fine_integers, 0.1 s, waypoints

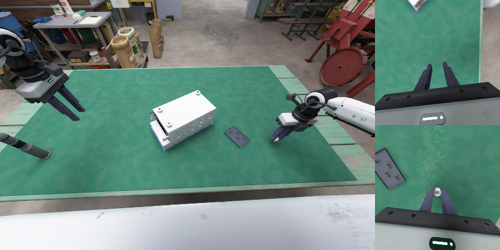R 436 -467 39, 0 0 -100, 1 -100 0, 24. L 500 423 205, 0 0 -100, -100 5 0, 36. Base. Camera 143 -4 588, 58 -3 -81, -5 -100 0
43601,-46714,3941,-31385,-99,60,2426,49966,42286,20469,21659,-22732,-10,3625,0,0,0

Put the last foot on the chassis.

45139,-43380,6076,-31320,-1887,54,33,48693,46750,21452,20792,-23523,-4,3625,-1,5,3
